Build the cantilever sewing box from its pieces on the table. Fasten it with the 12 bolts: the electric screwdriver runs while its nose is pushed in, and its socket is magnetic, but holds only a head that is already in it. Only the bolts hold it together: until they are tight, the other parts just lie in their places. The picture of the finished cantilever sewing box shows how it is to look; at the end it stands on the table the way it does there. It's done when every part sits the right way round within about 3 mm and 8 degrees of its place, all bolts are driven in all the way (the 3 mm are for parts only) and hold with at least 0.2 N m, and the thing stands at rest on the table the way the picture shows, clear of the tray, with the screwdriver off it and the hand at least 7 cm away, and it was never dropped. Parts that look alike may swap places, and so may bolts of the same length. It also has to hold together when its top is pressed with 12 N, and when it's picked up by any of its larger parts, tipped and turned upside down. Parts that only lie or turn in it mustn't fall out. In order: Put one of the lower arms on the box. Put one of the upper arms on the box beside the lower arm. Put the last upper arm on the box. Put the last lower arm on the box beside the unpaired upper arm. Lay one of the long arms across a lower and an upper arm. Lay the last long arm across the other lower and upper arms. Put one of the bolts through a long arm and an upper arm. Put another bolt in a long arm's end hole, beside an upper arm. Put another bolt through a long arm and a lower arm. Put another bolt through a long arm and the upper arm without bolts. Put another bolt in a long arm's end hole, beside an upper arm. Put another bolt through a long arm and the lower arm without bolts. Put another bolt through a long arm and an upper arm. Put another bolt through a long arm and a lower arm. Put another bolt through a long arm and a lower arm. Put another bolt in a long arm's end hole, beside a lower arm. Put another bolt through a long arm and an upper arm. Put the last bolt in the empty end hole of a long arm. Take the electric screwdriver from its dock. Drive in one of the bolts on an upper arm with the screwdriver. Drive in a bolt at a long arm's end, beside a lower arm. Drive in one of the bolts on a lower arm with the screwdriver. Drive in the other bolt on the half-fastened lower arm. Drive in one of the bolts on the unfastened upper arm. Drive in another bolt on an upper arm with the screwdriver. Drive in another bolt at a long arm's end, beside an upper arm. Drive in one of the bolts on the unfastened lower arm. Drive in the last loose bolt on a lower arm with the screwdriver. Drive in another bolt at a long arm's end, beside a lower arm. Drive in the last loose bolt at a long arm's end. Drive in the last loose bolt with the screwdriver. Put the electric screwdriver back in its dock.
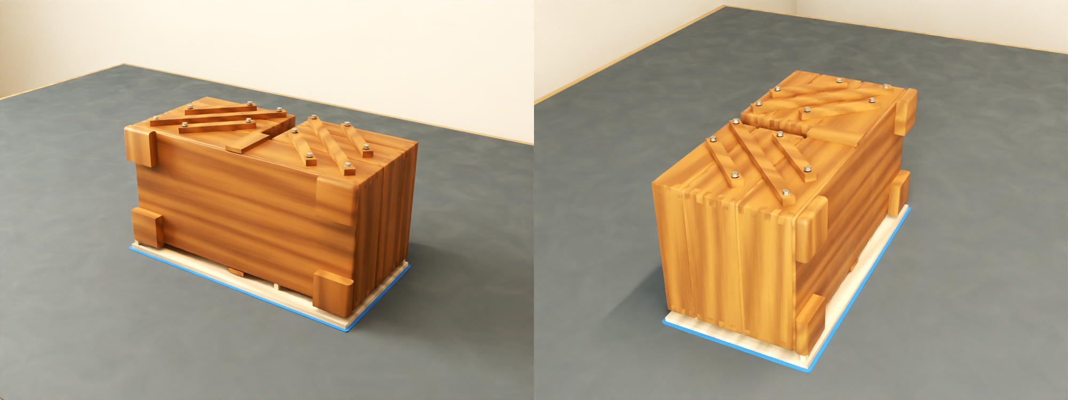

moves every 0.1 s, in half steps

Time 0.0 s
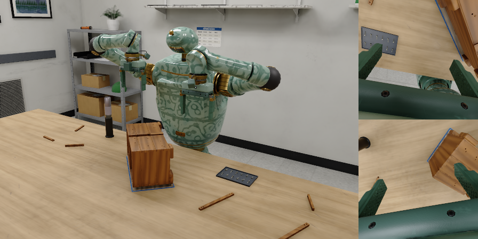C518 R444584597501600500585499448110e394540647 L516593527500600500415499553110e584558540

hold
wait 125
R501494502 L501494502
R501482502 L501482502e504472509
R503466505 L501466502e504446517
R503452505498500501500 L503450505498500501500e505432522
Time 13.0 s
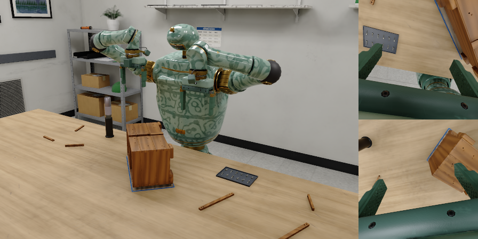C518 R445579598501600500585499448110e395536649 L517588527500600500415499553110e585552542

R501446504e510454511 L503444505e503430521
R500438500e510444511 L500436502e501422521
R500436500e512436511 L500436500e498422518
R500438500e512434511 L500438500e498424516
R500444500500500500500e508440508 L500444500e497432512
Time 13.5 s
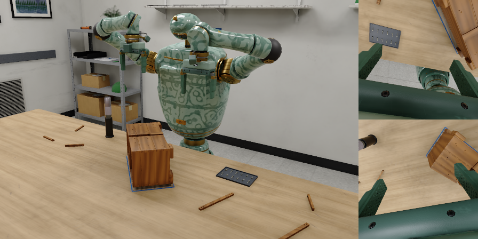C518 R445562598501600500585499448110e399521652 L517572527499600500415499553110e585532548

R500456500e503448503 L500456500e498442508
R499470498e500462500 L499470498e497458503
R499486498500500500500 L499486498500500500500
hold
hold
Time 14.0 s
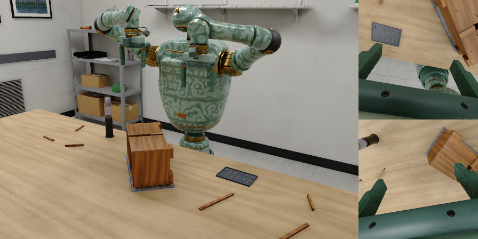C518 R445558597501600500585499448110e400514653 L516567527499600500415499553110e584524549

L500496500500500500500
R501496502500500500500
hold
hold
hold
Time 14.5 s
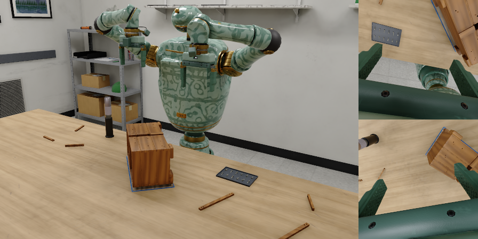C518 R445557597501600500585499448110e400514653 L516567526499600500415499553110e584524549

hold
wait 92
R500500502
R492510500500504500500
R480524497500508500500
R464544497500512500500
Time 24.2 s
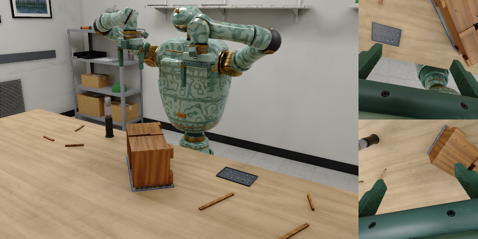C518 R442561597501600500583499445110e399516653 L516567527499600500415499553110e584524549

R451562499500516500500
R443570499500520500500
R440574494500522500497
R438576491500522500500
R438578493500522500496
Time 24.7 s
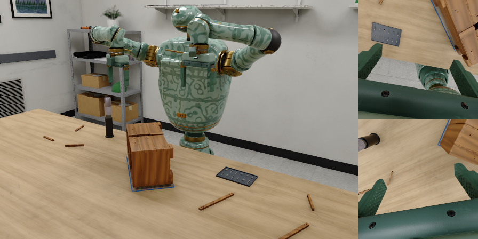C518 R426580595502600500571499430110e392527658 L516567527499600500415499553110e584524549

R436580493498522500506
R436580491498522501500
R438578491500522502500
R438580491500524502500
R436580493500524502500
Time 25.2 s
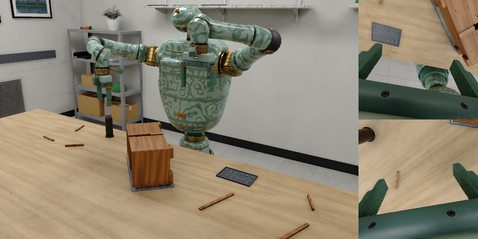C518 R409602593502600500555499416106e387540661 L516567527499600500415499553110e584524549

R434580492500522500497
R434580492498522500500
R436580493498522501500
R438578491500522502500
R438578491500522500500
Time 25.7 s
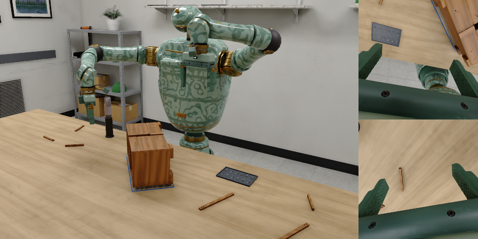C518 R392624591502600500537500407103e385551661 L516567527499600500415499553110e584524549

R439578489498522500500
R439574489498522501497
R447564491498520501500
R458552494498516501500
R470534495498510501500
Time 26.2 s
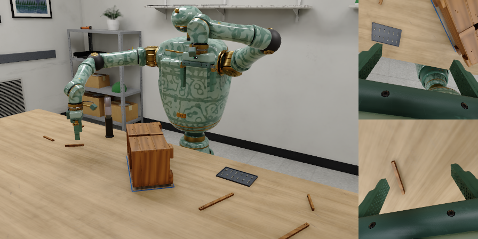C518 R378642589502600499520499402100e386562657 L516567527499600500415499553110e584524549

R481520495500506502500
R491510496500504502500
hold
hold
hold
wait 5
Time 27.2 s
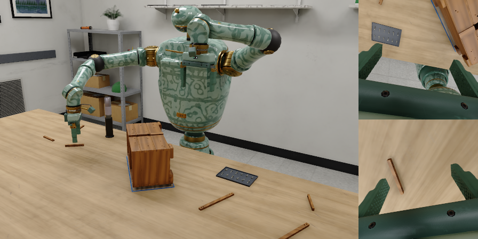C518 R376644588501600499517499402100e387564656 L516567527499600500415499553110e584524549

hold
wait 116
R500498500500500500479
R498506508
R495520521500500500462
R493534539
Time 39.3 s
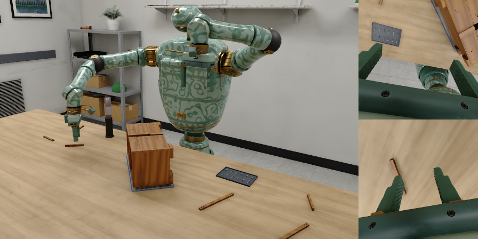C518 R375647591501600499517499402045e387564657 L516567526499600500415499553110e584524549

R489544553500500500471
R489548555
R489544545
R493536529
R497530514
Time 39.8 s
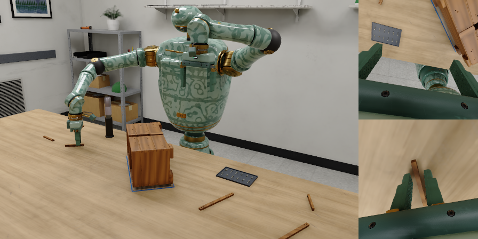C518 R373658602501600499517499402020e385569665 L516567527499600500415499553110e584524549

R499520504
hold
hold
R502498500500502500496
hold
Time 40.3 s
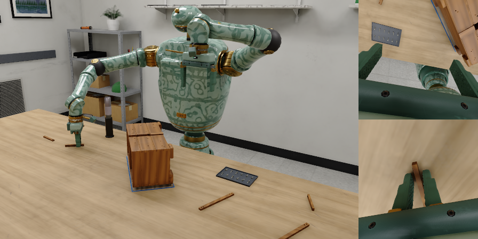C518 R373660602501600499517499401016e386571665 L516567527499600500415499553110e584524549

hold
R500498500498500500484
hold
hold
hold
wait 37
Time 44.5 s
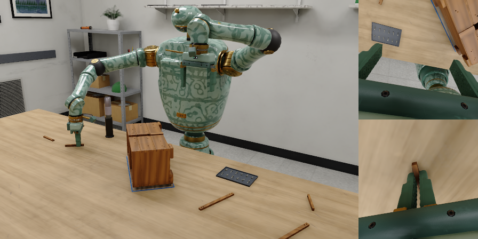C518 R373660602501600498516498401007e385571665 L516567527499600500415499553110e584524549

R500490500 L497502505500508502496
R500472500 L489508512497520503500
R502448500500504498500 L479514518497536505490
R508426500500512492500 L472520524494550509500
R515410497497524485500 L468524529493558511492
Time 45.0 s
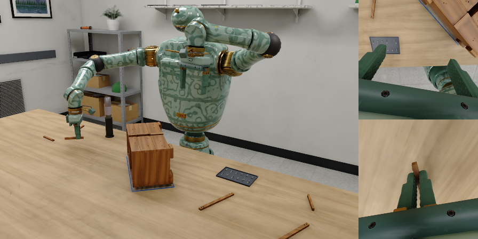C518 R374647602505600498510497401007e384566668 L511570531494600498435498576091e584528548

R520402494497536479500 L468524529493558511500
R523396491495542476500 L466522529493558511492
R523394491496546474500 L466522531491560510500
R525396490496546474500 L468522531491560510493
R528398486496546472500 L468522531489558510500
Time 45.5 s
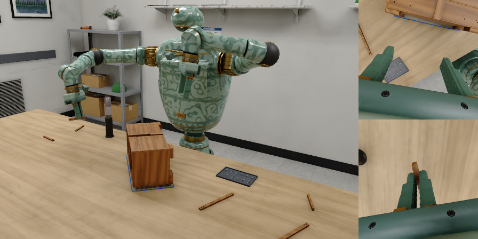C518 R380621600523597488470495405007e383557675 L502577538483599496484501599075e582536545

R536404480497548470500 L468522529489558512492
R547410476497550468500 L468520529487558511500
R565432470499548469500 L468520529486556509492
R587466465504544468500e501502496 L466520531484556508500
R598492460508540465500 L466522529483558510493
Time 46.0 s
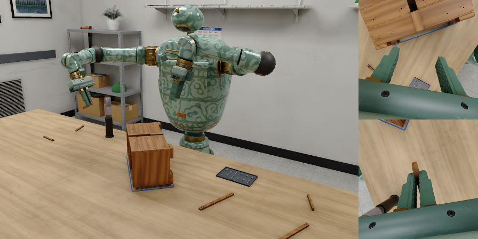C518 R397604592541588475433510426007e383555677 L493582546473596495536515592053e579544542

R602498459510536465500 L466522529483558510500
R602502459513534464500 L468524529481556510494
R603500457513534464500 L466524531479554509500
R603498457513534462500 L468524529477554509496
R605498457515532463500e506524466 L468522531477556509500
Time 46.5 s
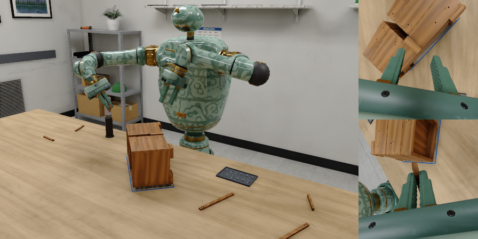C518 R424603581559574469423542453007e384561670 L484589554462592494574534558042e574554541

R605500457515532463500 L468522531475554508500
R603500457515532464500 L468522531475554510500
R601500456513534464500 L467522533473554510500
R601502454513534464500 L465522533471552509500
R591504456512530466500 L465520533471550509503
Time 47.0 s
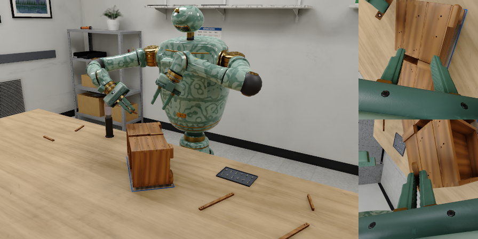C518 R451603569571558460432571483007e387569660 L475595562452587493587549506042e567564540

R577502463511524472500 L466520531471552509500
R558500473507518479500 L466520529471550509497
R539498483505514487500 L469520527471546508500
R521498491502508492500 L474516524476540507500
R509500498 L484510517484528506500
